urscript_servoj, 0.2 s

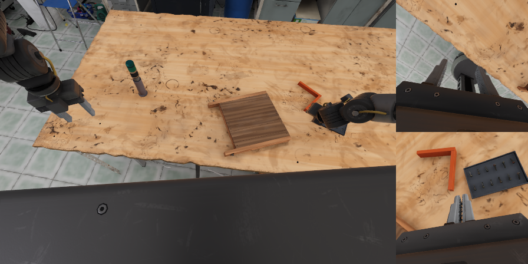R joints 74 67 -124 99 -21 -47 -33, 489 -566 68, 50 -38 -78, -64 -77 -4, 4. L joints 104 55 -106 126 -82 3 -5, 419 350 269, 0 0 -100, 26 -96 0, 60. Torso joints 814. Base. Camera 112 -4 728, 44 -3 -90, -6 -100 0
servoj([1.2928, 1.1630, -2.1564, 1.7211, -0.3650, -0.8127, -0.5687]) # right
rq_move(246) # right
servoj([1.8079, 0.9604, -1.8525, 2.2013, -1.4245, 0.0563, -0.0800]) # left
rq_move(116) # left
set_torso([0.814])
set_base([0.000, 0.000, 0.0000])

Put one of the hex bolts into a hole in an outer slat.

servoj([1.1385, 1.2125, -2.1494, 1.6758, -0.0228, -0.9146, -0.7901]) # right
rq_move(195) # right
servoj([1.8101, 0.9601, -1.8519, 2.2027, -1.4263, 0.0585, -0.0783]) # left
set_torso([0.813])
set_base([0.000, 0.000, -0.0003])
